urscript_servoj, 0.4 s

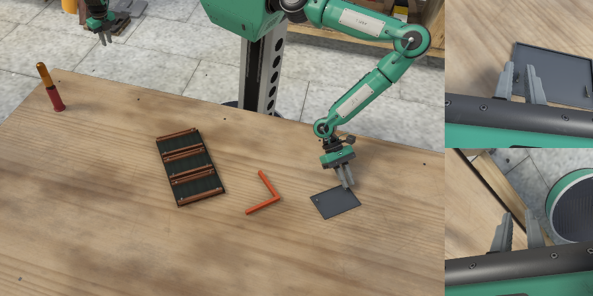R joints 45 83 -52 122 -98 86 130, 431 -440 160, 0 0 -100, -100 5 0, 18. L joints 50 95 -103 116 4 -70 -45, 338 695 40, 32 75 -57, 92 -40 0, 16. Torso joints 631. Base. Camera 1186 827 1122, -49 -40 -77, -64 77 0
servoj([0.7788, 1.4569, -0.9108, 2.1270, -1.7128, 1.5079, 2.2688]) # right
rq_move(213) # right
servoj([0.8771, 1.6654, -1.7982, 2.0242, 0.0746, -1.2178, -0.7908]) # left
rq_move(218) # left
set_torso([0.631])
set_base([0.000, 0.000, 0.0000])

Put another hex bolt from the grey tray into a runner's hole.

servoj([0.8611, 1.6192, -1.8092, 1.9918, 0.0751, -1.2386, -0.7528]) # left
rq_move(227) # left
set_base([0.000, 0.000, 0.0001])
